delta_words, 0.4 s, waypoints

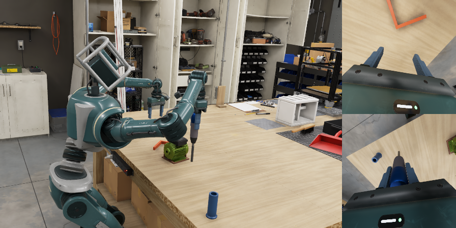R 130 448 1391, 0 100 0, -32 0 95, 35. L -65 614 2064, -1 100 0, -77 -1 -64, 80. Base. Camera 795, 2 28 96, 100 -6 0

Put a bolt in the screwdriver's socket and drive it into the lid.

R up 1 close 35 L right 0 B500568500
